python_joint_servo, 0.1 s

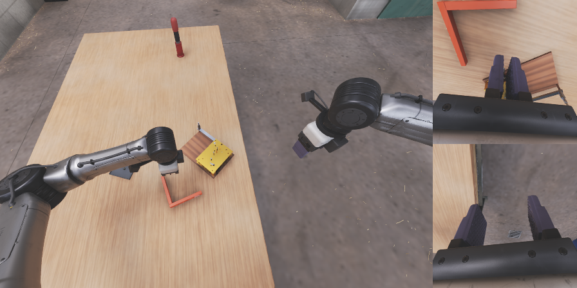R joints 104 55 -103 119 96 -85 -145, 450 -251 282, 0 0 -100, 46 -89 0, 60. L joints 59 41 -74 117 65 -100 -4, 431 170 128, 0 8 -100, 97 25 2, 8. Torso joints 333. Base. Head 2 62. Camera 224 2 703, 47 2 -88, 3 -100 0
right.servo_j([1.812, 0.963, -1.800, 2.075, 1.679, -1.479, -2.527])
right.gripper.move(0.060)
left.servo_j([1.024, 0.713, -1.293, 2.046, 1.143, -1.746, -0.069])
left.gripper.move(0.008)
torso.move(0.333)
base.move(0.000, 0.000, 0.000)
head.move(0.035, 1.083)

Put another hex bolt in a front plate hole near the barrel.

left.servo_j([0.971, 0.666, -1.239, 2.062, 1.102, -1.690, 0.169])
left.gripper.move(0.000)
head.move(0.032, 1.082)
